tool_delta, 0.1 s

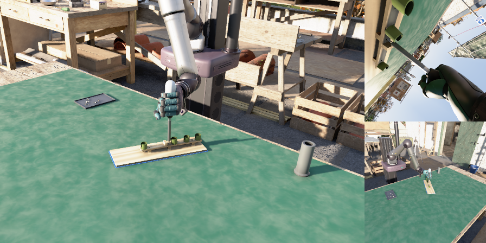R -73 447 965, -87 3 -50, 50 6 -87, 0, tips 34 65 101, 20 38 68, 6 37 68, -9 32 64, -22 30 61. Base. Camera 604, 2 44 90, 100 -5 0

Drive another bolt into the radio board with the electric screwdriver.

R501500499500500500500t499503498i502508488m500508489r499510492l500509488 B500500500
